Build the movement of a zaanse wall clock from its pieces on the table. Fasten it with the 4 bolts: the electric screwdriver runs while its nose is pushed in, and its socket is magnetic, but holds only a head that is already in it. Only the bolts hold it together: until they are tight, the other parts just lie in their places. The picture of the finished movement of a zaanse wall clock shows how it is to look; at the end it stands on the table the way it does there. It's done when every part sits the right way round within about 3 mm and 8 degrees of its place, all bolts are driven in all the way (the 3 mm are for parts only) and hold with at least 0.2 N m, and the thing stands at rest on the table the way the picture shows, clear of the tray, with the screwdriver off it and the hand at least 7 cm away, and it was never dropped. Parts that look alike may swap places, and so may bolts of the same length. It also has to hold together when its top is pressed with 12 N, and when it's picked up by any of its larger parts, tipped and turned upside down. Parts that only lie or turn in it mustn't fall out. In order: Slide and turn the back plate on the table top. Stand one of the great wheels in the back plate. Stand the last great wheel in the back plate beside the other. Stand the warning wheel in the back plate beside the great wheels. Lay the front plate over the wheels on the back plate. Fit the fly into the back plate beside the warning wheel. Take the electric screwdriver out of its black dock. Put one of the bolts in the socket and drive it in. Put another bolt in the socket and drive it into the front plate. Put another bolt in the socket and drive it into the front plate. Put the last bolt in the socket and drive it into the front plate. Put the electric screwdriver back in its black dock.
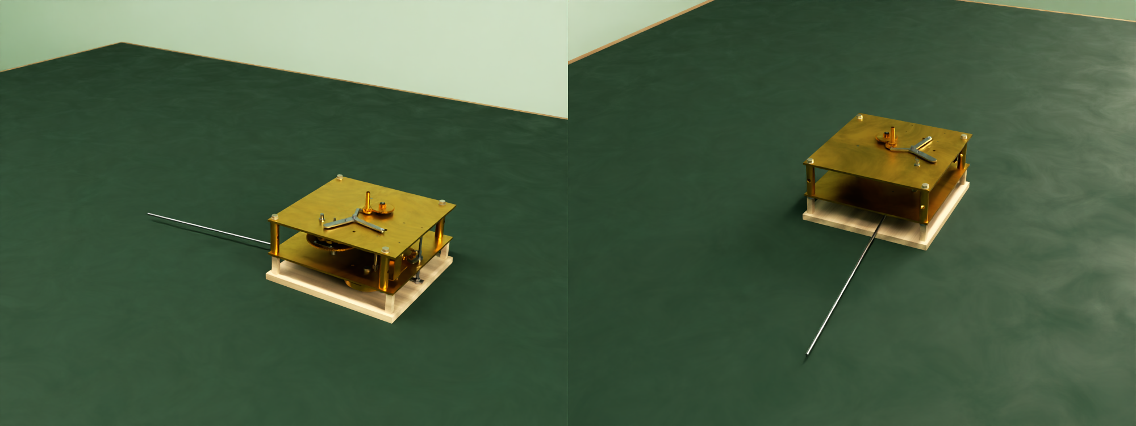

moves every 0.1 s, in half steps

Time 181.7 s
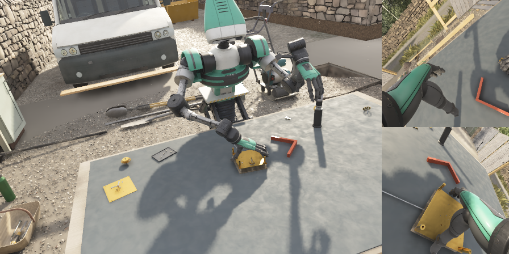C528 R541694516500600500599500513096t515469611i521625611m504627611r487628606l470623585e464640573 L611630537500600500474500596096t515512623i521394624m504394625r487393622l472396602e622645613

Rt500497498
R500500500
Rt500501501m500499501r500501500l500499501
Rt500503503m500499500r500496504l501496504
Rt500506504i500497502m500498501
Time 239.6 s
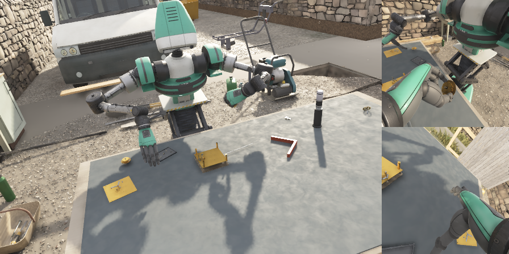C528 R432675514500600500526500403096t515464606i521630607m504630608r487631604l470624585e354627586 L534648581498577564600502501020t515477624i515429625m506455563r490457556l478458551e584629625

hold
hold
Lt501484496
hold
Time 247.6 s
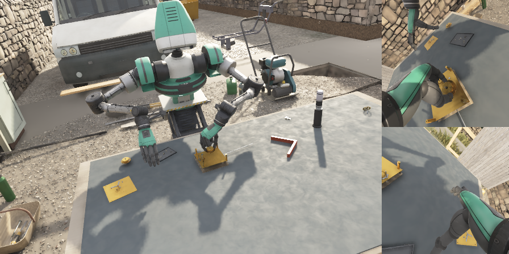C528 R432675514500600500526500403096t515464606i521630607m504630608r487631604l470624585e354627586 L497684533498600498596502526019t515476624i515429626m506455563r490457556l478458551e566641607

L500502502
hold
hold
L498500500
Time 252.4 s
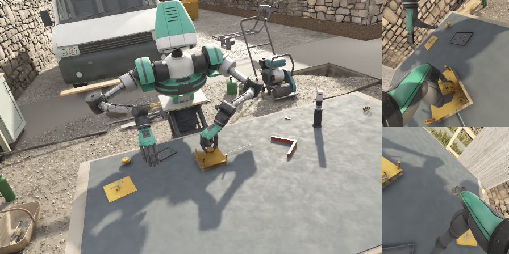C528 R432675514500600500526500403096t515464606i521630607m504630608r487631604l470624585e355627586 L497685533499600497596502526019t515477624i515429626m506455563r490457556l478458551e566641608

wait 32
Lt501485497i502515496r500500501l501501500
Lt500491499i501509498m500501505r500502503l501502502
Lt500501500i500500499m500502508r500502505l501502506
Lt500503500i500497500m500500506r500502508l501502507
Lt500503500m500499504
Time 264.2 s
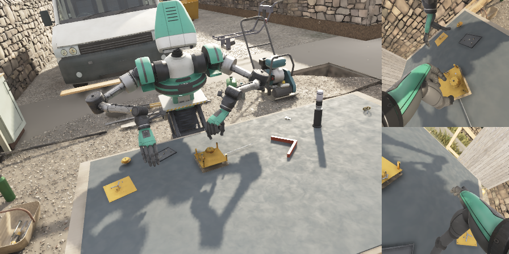C528 R432675514500600500526500403096t515464606i521630607m504630608r487631604l470624585e355627586 L508668536499600496590502544029t515484624i515423625m506457574r490460566l479461559e576634615

L573466523502464500500
L575464521502464500500
L575466521502464500500
L575466521502464500500
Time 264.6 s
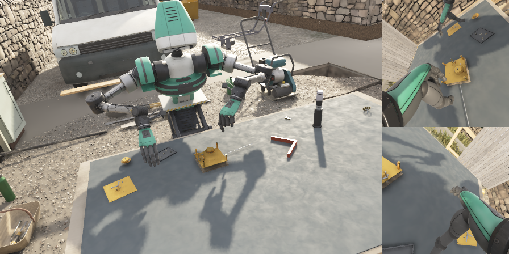C528 R432675514500600500526500403096t515464606i521630607m504630608r487631604l470624585e355627586 L524661541500600497575502566029t515484624i515423625m506457574r490460566l479461559e585630627

L575464523502462500500
L575462523502462499500
L575464523502462499500
L577468524502464500500
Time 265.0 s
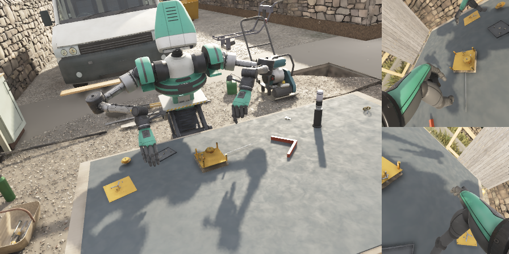C528 R432675514500600500526500403096t515464606i521630607m504630608r487631604l470624585e355627586 L539654546500600498555501583029t515484624i515423625m506457574r490460566l479461559e590624639

L577468524502464500500
L575468523502464500500
L573466523502464500500
L569468520502466500500
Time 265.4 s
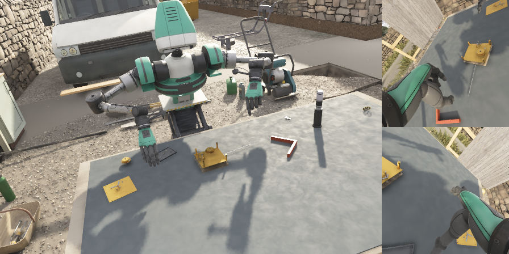C528 R432675514500600500526500403096t515464606i521630607m504630608r487631604l470624585e355627586 L554648550500600499532501595029t515484624i515423625m506457574r490460566l479461559e593619650

L565470519500468498500
L556476516500472498500
L544480513502478500500
L531486508502486500500
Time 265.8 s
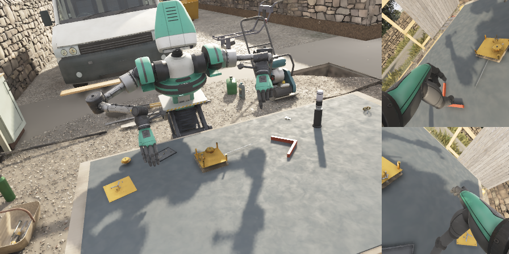C528 R432675514500600500526500403096t515464606i521630607m504630608r487631604l470624585e355627586 L566642554500600500512500599029t515484624i515423625m506457574r490460566l479461559e593615656

L519492505500492500500
hold
L502498500500498500500
hold
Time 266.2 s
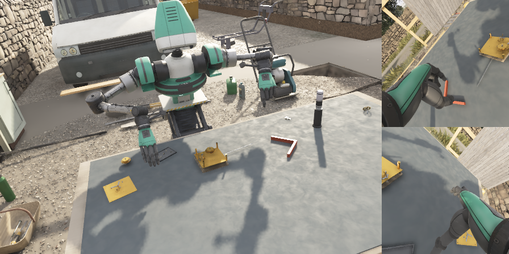C528 R432675514500600500526500403096t515464606i521630607m504630608r487631604l470624585e355627586 L568641554500600500508500600029t515484624i515423625m506457574r490460566l479461559e593614658

L500500500
hold
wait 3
B495496500
B487489500
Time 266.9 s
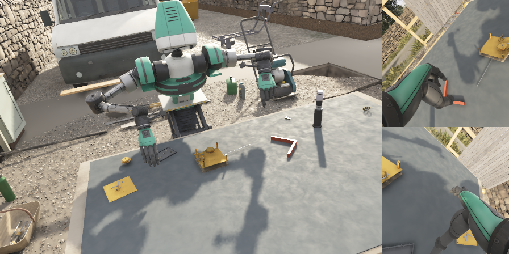C528 R432675515500600500526500403096t515464606i521630607m504630608r487631604l470624585e354627587 L568642555499600500508500600029t515484624i515423625m506457574r490460566l479461559e593614658

B478481500
B470475500
B463470500
B459467501
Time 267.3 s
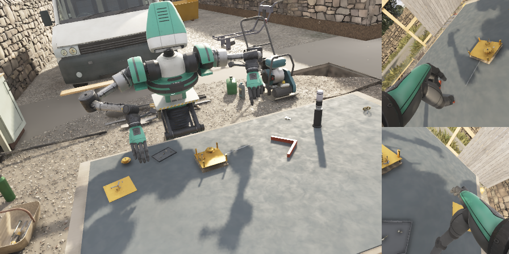C528 R417675525500600500526500403096t515464606i521630607m504630608r487631604l470624585e342627595 L553642565500600500508500600029t515484624i515423625m506457574r490460566l479461559e581614666

B458465501
B460466500
B463469500
B469474500
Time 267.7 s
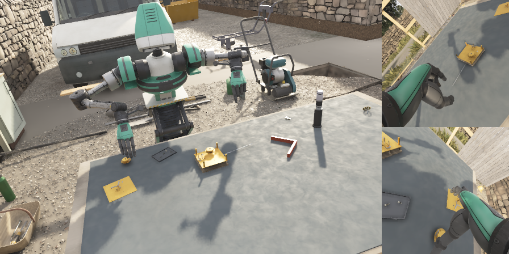C528 R400675537500600500526500404096t515464606i521630607m504630608r487631604l470624585e324627607 L536641577500600500508500600029t515484624i515423625m506457574r490460566l479461559e563614679

B476480500
B485488500
hold
hold
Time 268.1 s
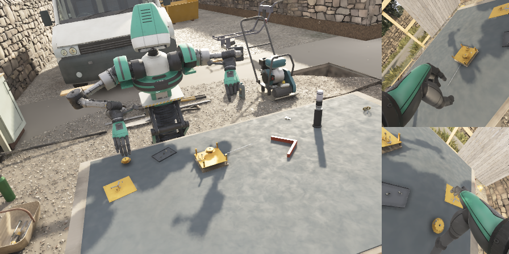C528 R395675541500600499526499404096t515464606i521630607m504630608r487631604l470624585e317627613 L531641581500600500508500600029t515484624i515423625m506457574r490460566l479461559e556614684

hold
hold
hold
hold
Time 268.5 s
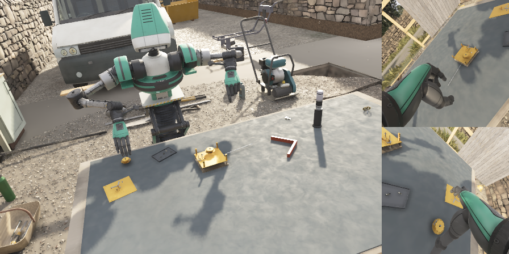C528 R395675541500600500526500404096t515464606i521630607m504630608r487631604l470624585e317627612 L531641581500600500508500600029t515484624i515423625m506457574r490460566l479461559e556614684

hold
hold
hold
hold
hold
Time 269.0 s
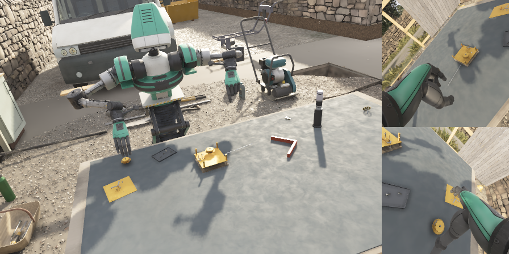C528 R395675540500600500526500404096t515464606i521630607m504630608r487631604l470624585e317627612 L531642581500600500508500600029t515484624i515423625m506457574r490460566l479461559e556614684

hold
Ri500499501m500499500
Rt500505505i498494506m500481507r500491505l499500500
Rt503512511i496485513m500442501r499456510l501482514
Rt499518514i495481514m501423477r501420488l505440517
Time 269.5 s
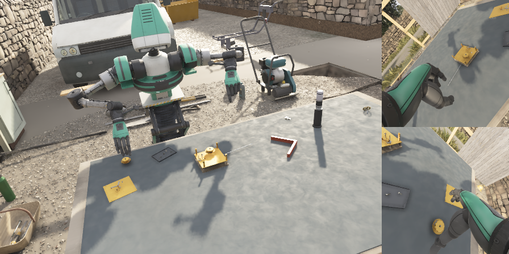C528 R395675540500600500526500404096t517472614i518621616m504588614r487600614l470612596e317627612 L531642581500600500508500600029t515484624i515423625m506457574r490460566l479461559e556614684

Rt501518511i496481510m502440461r502426464l509420488
Rt501512506m502473469r503459457l507441459
Rt500507503l503477462
Rt499503501m500498495r501498491l501498481
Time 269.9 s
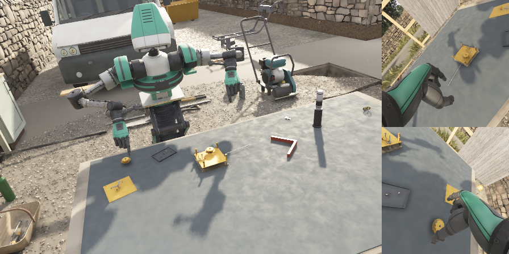C528 R395675540500600500526500404073t516487623i515606623m506545577r490540571l478539564e317627612 L531642581500600500508500600029t515484624i515423625m506457574r490460566l479461559e556614684

Rm500499497r500500494
Rr500500496l501500497
hold
hold
hold
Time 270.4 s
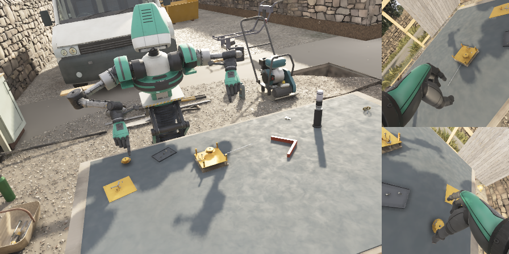C528 R395675540500600500526500404072t515488623i515606623m506544575r490540566l479539560e317627612 L531642581500600500508500600029t515484624i515423625m506457574r490460566l479461559e556614684

Rt500507501i500488502
Rt500513501i500483502
Rt500514501i500484501
Ri500487500
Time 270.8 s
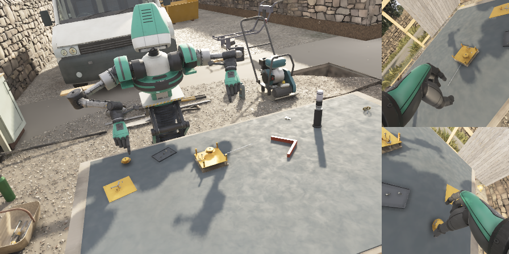C528 R395675540500600500526500404049t516502627i515588625m506544575r490540566l479539560e317627612 L531642581500600500508500600029t515484624i515423625m506457574r490460566l479461559e556614684

Ri500488500
Rt500503498i500494500
Rt500508499i500495500
Rt500512500i500496500
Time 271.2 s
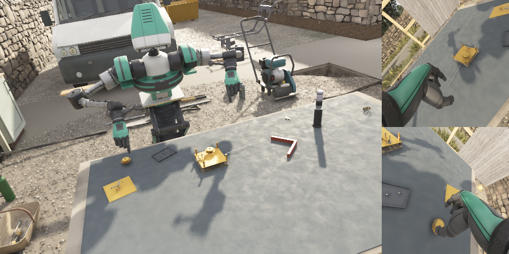C528 R395675540500600500526500404037t516509624i515578625m506544575r490540566l479539560e317627612 L531642581500600500508500600029t515484624i515423625m506457574r490460566l479461559e556614684

Rt499503500
Rt501516499i502482497m500500498r500500498l500500498
Rt502532493i504467490m500500497r500500497l500500497
Rt504543486i506462484m500500497r500500497
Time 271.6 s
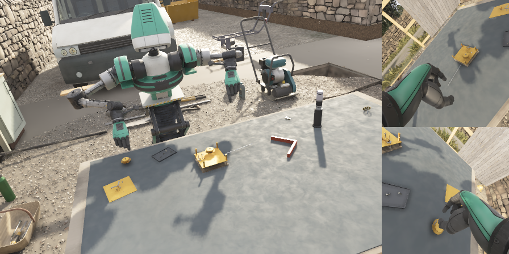C528 R395675540500600500526500404000t517535621i518551619m506544572r490540564l479539557e317627612 L531642581500600500508500600029t515484624i515423625m506457574r490460566l479461559e556614684

Rt499491501i498517503m500500502r500500502l500500502
Rm500500502r500500502l500500502
Rt499480504m500500502
Rl500500501
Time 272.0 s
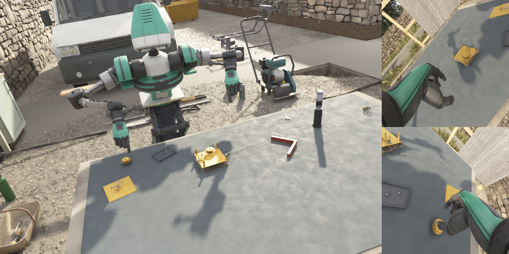C528 R395675540500600500526500404025t515519624i515575625m506544574r490540566l479539559e317627612 L531642581500600500508500600029t515484624i515423625m506457574r490460566l479461559e556614684

hold
hold
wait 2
R498500500
R496502501
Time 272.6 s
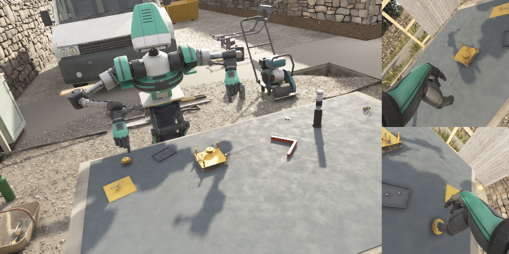C528 R395675540500600500526500404027t515518624i515575625m506544574r490540566l478539560e317627612 L531642581500600500508500600029t515484624i515423625m506457574r490460566l479461559e556614684

R493502502
R491502502
R492502500
R492502500499500498500
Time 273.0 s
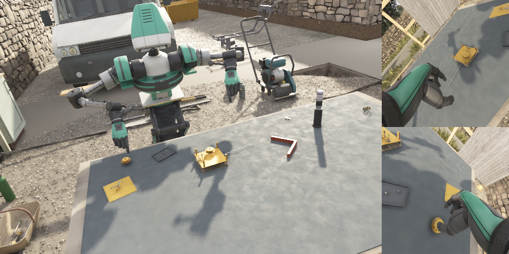C528 R393676540500600500526500404027t515518624i515575625m506544574r490540566l478539560e316626613 L531642581500600500508500600029t515484624i515423625m506457574r490460566l479461559e556614684

R493500502t500499500i500501500
R487502503t500498500i500502500
R481508503t500500501i500500501
R474518504499500498500t500501500
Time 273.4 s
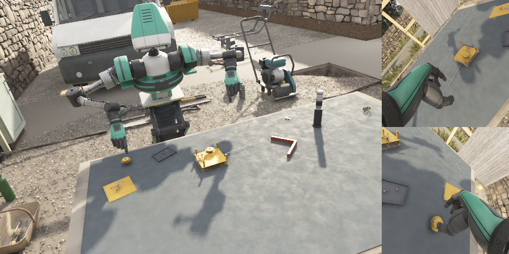C528 R391676541501600499526499404029t515516624i515577625m506544574r490540566l478539560e315624616 L531642581500600500508500600029t515484624i515423625m506457574r490460566l479461559e556614684

R474526504i500499500
R477532502
R483532502500500498500
R489528501
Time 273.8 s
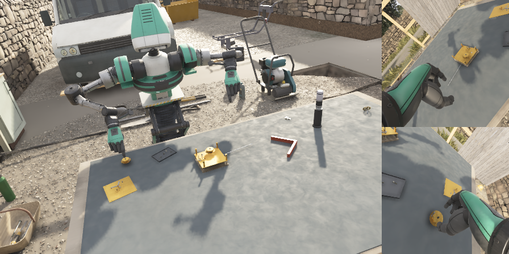C528 R386682541503600499526498404027t515518624i515576625m506544574r490540566l478539560e312622619 L531642581500600500508500600029t515484624i515423625m506457574r490460566l479461559e556614684

R496520501
R500512500
hold
R500500500
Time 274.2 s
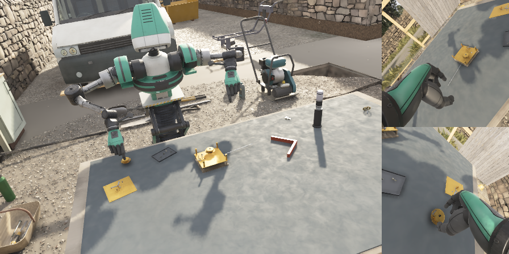C528 R386685541503600499526498404027t515518624i515576625m506544574r490540566l478539560e312623619 L531642581500600500508500600029t515484624i515423625m506457574r490460566l479461559e556614684

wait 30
R500502500
R502506500500500502500
R501514502
R501520502499500504500
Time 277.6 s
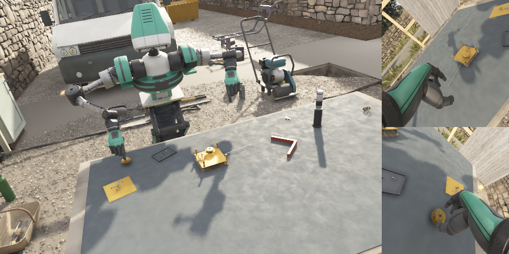C528 R386687541502600498527498404027t515518624i515576625m506544574r490540566l478539560e313624619 L531642581500600500508500600029t515484624i515423625m506457574r490460566l479461559e556614684

R500522502
R500520500
R500514500
R502508500
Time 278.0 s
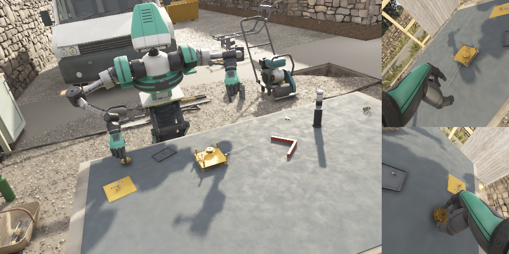C528 R386691542501600498526498404027t515518624i515576625m506544574r490540566l478539560e313626618 L531642581500600500508500600029t515484624i515423625m506457574r490460566l479461559e556614684

R502504500
hold
hold
hold
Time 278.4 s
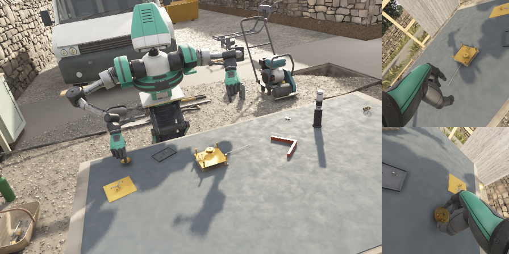C528 R386691542501600498527498404027t515518624i515576625m506544574r490540566l478539560e313626618 L531642581500600500508500600029t515484624i515423625m506457574r490460566l479461559e556614684

Rt500507499i500493499m500500499l500500499
Rt500513498i501487498m500500497r500500497l501500497
hold
Rm500500497r500500497l501500497
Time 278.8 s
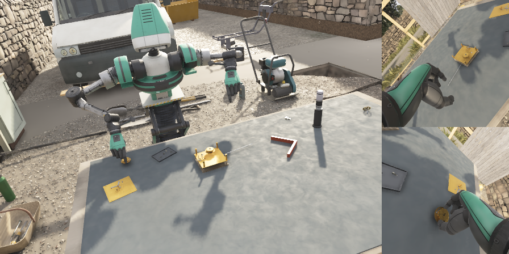C528 R386691542501600498527498404020t515523624i515571625m506544571r490540563l479539557e313626618 L531642581500600500508500600029t515484624i515423625m506457574r490460566l479461559e556614684

Rt501511498i502487498m500500497r500500497l500500498
Rt501513498i502486497m500500497l500500498
Rt501514497i502484496m500500497r500500497l500501498
Rt501516497i501483496m500500497r500500497l501501498
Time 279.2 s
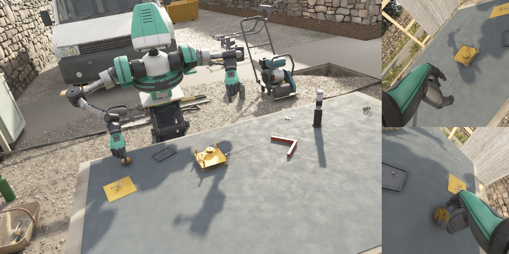C528 R386691542501600498527498404019t515524624i516571625m506544567r490540560l479540554e313626618 L531642581500600500508500600029t515484624i515423625m506457574r490460566l479461559e556614684

Rm500500497l501501498
Ri502482496m500500497r500501498l500501498
hold
Ri503482495m500501498l500501499
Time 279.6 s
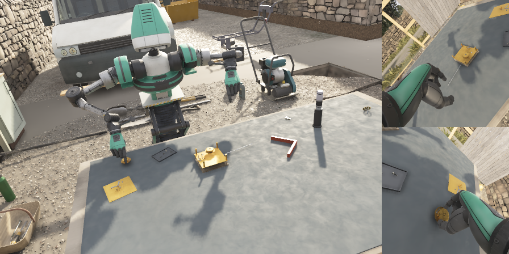C528 R386691542501600498527498404019t515524624i515571626m506544564r491541557l479541552e313626618 L531642581500600500508500600029t515484624i515423625m506457574r490460566l479461559e556614684

Rr499501499l500501499
hold
Rr499501499
Rr500502499
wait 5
R500498500
R500490500
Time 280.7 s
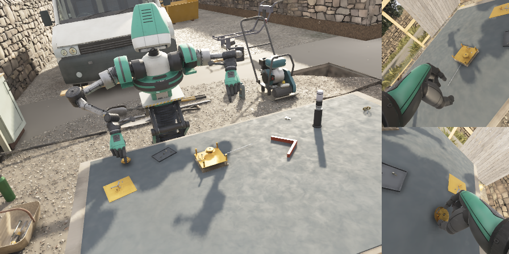C528 R386691542501600498526498404019t515524624i515571625m506545563r490543556l478542551e313626618 L531642581500600500508500600029t515484624i515423625m506457574r490460566l479461559e556614684

R500480500
R500470500
R500462500
R500460500
